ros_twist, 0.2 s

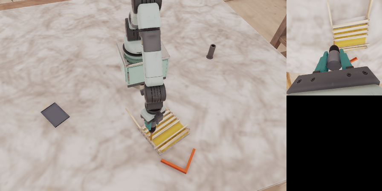R 449 -95 194, -1 0 -100, -36 93 0, 36. Camera 901 -280 1010, -59 19 -78, 30 95 0

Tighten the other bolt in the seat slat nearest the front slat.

twist: {linear: {x: 0.000, y: 0.000, z: 0.000}, angular: {x: 0.00, y: 0.00, z: 0.00}}
gripper: {position: 0.000}
